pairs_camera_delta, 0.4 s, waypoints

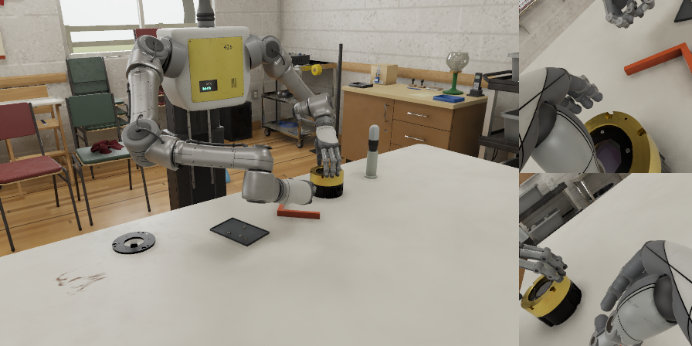R 114 49 1253, 4 9 100, 99 10 -5, 0, tips 18 40 123, 19 62 124, 7 47 80, -11 43 71. L 217 -13 1451, -1 96 28, -15 -28 95, 104, tips 8 20 128, 25 -122 129, 7 -122 129, -12 -123 126. Base. Camera 583, -2 -94 -35

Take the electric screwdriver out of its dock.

R: position x=+0 y=+0 z=+0 rotation rx=-0.3 ry=+0.6 rz=+0.5 thumb thumb_x=+0 thumb_y=+0 thumb_z=+0 index index_x=+0 index_y=-1 index_z=+0 middle middle_x=+0 middle_y=+0 middle_z=+0 ring ring_x=+0 ring_y=+0 ring_z=+0 | L: position x=+0 y=-24 z=-9 rotation rx=+0.5 ry=-0.5 rz=-0.2 thumb thumb_x=+0 thumb_y=+1 thumb_z=+0 index index_x=+0 index_y=+0 index_z=+0 middle middle_x=+0 middle_y=+0 middle_z=+1 ring ring_x=+0 ring_y=+0 ring_z=+0 | base forward=+0 left=+0 turn_left=+0.0
